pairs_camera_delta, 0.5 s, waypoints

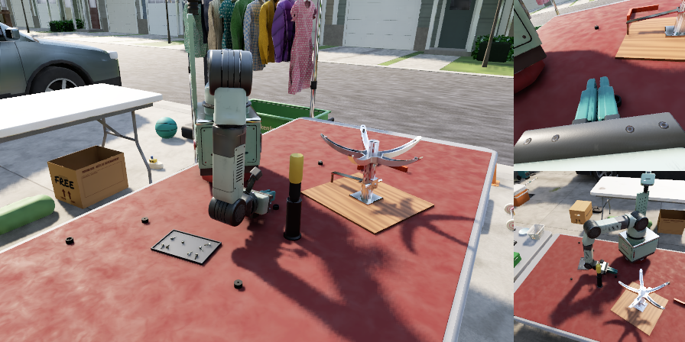R 38 74 1109, 50 -10 86, 86 21 -47, 6. Camera 548, 1 -92 -40

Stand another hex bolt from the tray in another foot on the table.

position x=+11 y=+3 z=-6 grip=-6
